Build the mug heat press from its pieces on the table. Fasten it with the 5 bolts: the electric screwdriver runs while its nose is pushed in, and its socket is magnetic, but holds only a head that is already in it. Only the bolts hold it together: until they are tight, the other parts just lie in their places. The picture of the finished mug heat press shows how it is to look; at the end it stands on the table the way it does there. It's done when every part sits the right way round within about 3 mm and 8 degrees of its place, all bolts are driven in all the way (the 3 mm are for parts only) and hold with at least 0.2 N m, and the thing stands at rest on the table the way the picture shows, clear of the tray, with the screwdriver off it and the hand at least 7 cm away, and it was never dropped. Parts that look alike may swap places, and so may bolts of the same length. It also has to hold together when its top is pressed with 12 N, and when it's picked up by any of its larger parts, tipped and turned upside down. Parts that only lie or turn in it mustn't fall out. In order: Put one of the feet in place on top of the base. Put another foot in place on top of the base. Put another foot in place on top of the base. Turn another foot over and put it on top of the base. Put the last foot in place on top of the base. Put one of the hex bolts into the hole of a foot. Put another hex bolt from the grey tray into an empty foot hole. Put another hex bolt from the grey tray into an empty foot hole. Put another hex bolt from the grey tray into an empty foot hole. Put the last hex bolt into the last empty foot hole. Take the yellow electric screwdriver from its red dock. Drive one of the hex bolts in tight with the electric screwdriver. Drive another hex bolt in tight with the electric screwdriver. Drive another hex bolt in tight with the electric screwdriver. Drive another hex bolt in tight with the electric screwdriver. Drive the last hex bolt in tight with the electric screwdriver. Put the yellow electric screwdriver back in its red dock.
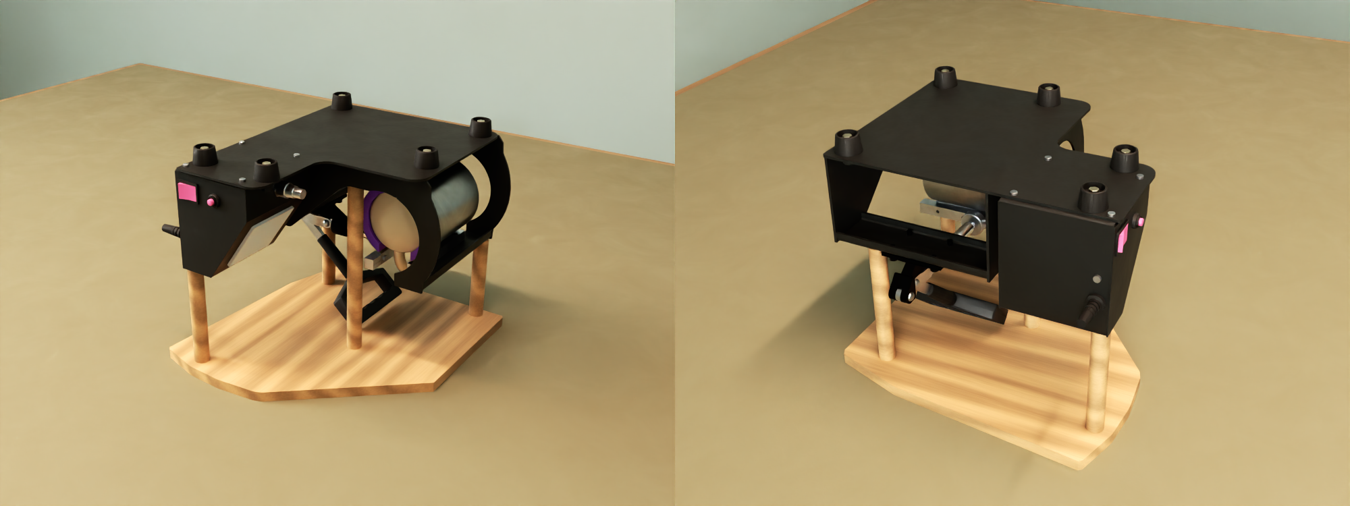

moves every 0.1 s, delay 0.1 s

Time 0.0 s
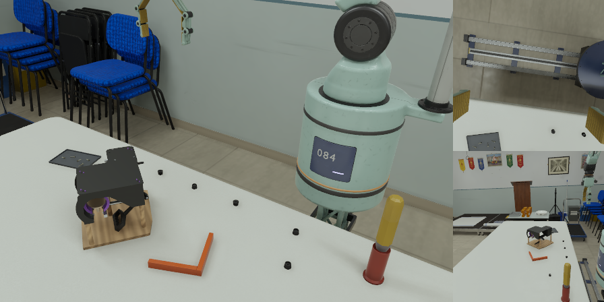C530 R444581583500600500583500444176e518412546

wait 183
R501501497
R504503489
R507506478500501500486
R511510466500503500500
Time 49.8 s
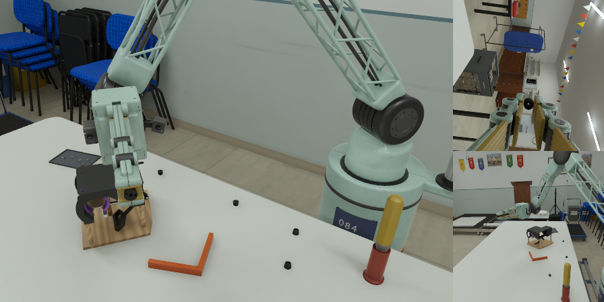C530 R464576358529499404512401504016e509484462

R500500500489501539500
R500500500489501539500
R500500500489500539500
R500500500489500539500
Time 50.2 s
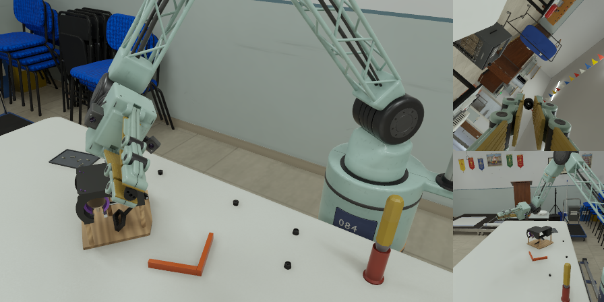C530 R464576358529499404564426520016e509484462

R500500501488500539500
R500500500488500540500
R500500500488501540500
R501500500489501536500
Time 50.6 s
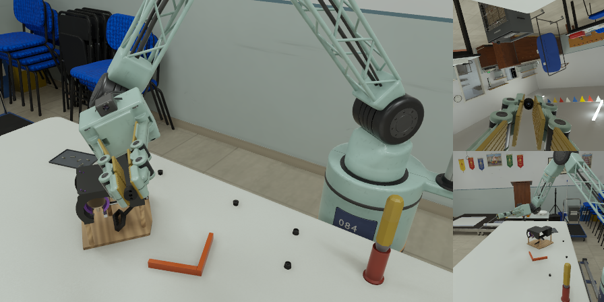C530 R464576358529499404593479529016e509484462

R500500500491501531500
R500500500493500524500
R500500500496500516500
R500500500498500508500
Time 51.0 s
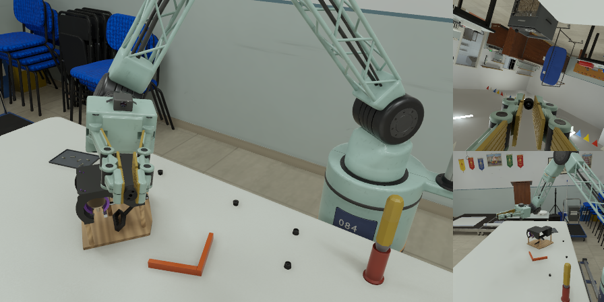C530 R464576358529498404593523528016e509484462

R500500500
hold
hold
hold
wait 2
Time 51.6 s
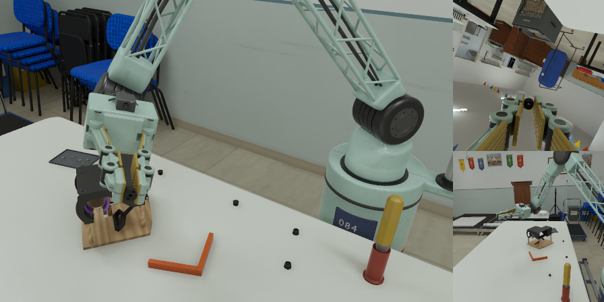C530 R464576358529499404592527528016e509484462

R500500500500500501500
hold
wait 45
R499500504
R496502512
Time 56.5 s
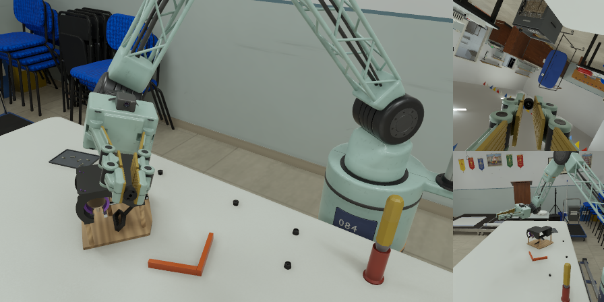C530 R464576358529499404592528528016e509484462

R492504524501500500500
R487506537504499501500
R485506545509498503500
R483507549516498506500
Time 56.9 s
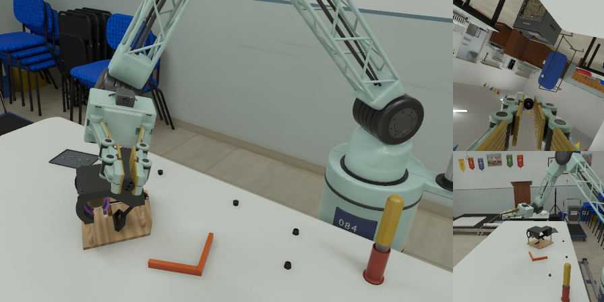C530 R460578370529502404592528529016e508483471

R483507549521498508500
R483507550525498509500
R483508550527499510500
R483508550527499510500
